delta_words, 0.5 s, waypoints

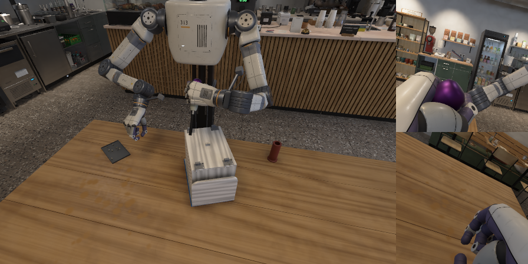R -258 564 669, 8 97 -22, -42 -17 -89, 5, tips 17 33 106, 18 62 108, 6 43 74, -9 40 66, -21 39 59. L -33 344 698, -43 43 79, 86 45 22, 0, tips 36 -65 102, 20 -35 73, 5 -34 71, -9 -31 64, -21 -30 61. Base. Camera 712, 0 62 79, 100 0 0

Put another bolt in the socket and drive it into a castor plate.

R left 127 down 47 away 74 tipaway 6 cw 34 tipright 3 open 1t500500500i500500500m500500500r500499499l500500499 L left 43 down 70 away 73 tipnear 23 cw 15 tipright 1t498491494i502492481m502489484r499489492l500491488 B500500500
